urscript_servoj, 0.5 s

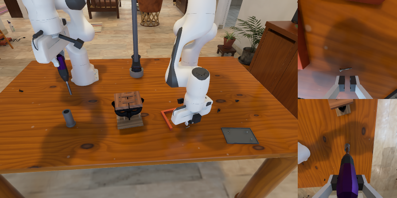R joints -12 -24 19 138 9 65 -83, 481 -292 360, 0 1 -100, 100 -10 0, 32. L joints 21 25 -7 138 10 18 26, 533 252 39, 0 0 -100, -35 94 0, 9. Camera 1118 3 669, -78 6 -63, 7 100 1
servoj([-0.2085, -0.4190, 0.3302, 2.4081, 0.1596, 1.1271, -1.4426]) # right
rq_move(153) # right
servoj([0.3667, 0.4295, -0.1163, 2.4114, 0.1720, 0.3106, 0.4545]) # left
rq_move(226) # left

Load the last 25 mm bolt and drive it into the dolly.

servoj([-0.2481, -0.4337, 0.2755, 2.4292, 0.1347, 1.1249, -1.5207]) # right
rq_move(180) # right
servoj([0.4445, 0.4308, -0.1808, 2.4118, 0.2626, 0.3155, 0.7451]) # left
